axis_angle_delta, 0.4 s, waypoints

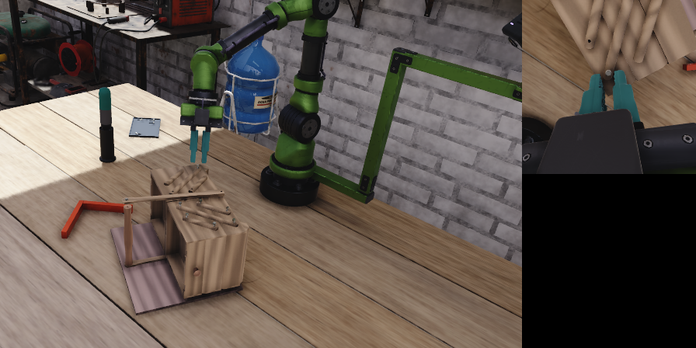R 306 -68 182, 26 23 -94, 70 -71 1, 14. Camera 1016 626 708, -71 -51 -49, -63 77 12

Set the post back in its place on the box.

position: 0.9 1.3 2.5; rotation: -0.16 0.22 -0.96 10.5; gripper: 3.0
